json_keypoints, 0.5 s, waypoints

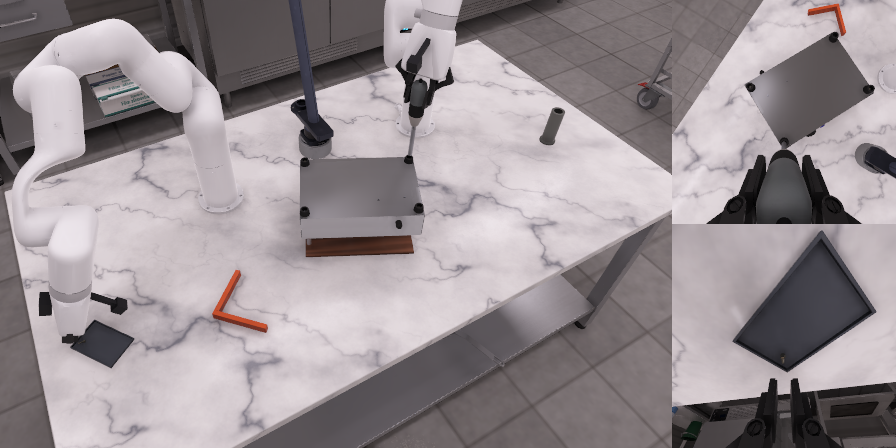R 335 -770 60, -7 -34 -94, 98 -21 0, 13. L 331 101 361, 17 -29 -94, -85 -52 1, 36. Camera 1110 -552 1049, -58 33 -75, 49 87 0
{"right": {"points": [343.3, -729.4, 172.5, 318.7, -766.2, 59.8, 351.0, -773.2, 59.9]}, "left": {"points": [310.1, 136.5, 474.0, 306.7, 86.6, 361.3, 354.5, 115.8, 360.9]}}

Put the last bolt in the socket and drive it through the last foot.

{"right": {"points": [343.4, -729.4, 169.5, 318.7, -766.3, 56.8, 351.0, -773.2, 56.8]}, "left": {"points": [309.9, 136.9, 476.6, 321.6, 96.4, 363.8, 338.7, 106.8, 363.6]}}
